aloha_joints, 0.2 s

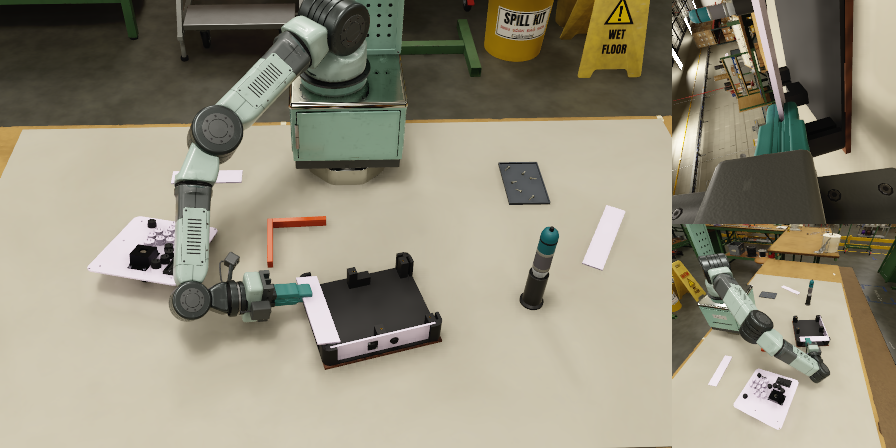R joints 47 102 53 48 -1 96 -38, 479 -98 61, -24 95 -20, 5 -20 -98, 3. Camera 1419 -57 1168, -71 2 -70, 2 100 0
[0.822, 1.776, 0.922, 0.829, -0.012, 1.671, -0.659, 0.03]

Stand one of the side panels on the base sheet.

[0.830, 1.760, 0.922, 0.856, -0.011, 1.657, -0.653, 0.00]
